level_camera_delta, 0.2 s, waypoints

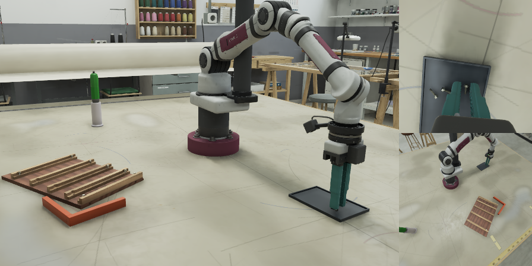R 298 354 749, 0 100 0, -82 0 -58, 12. Camera 379, 0 26 97, 100 0 0

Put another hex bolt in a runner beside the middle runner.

R499507499500501500499
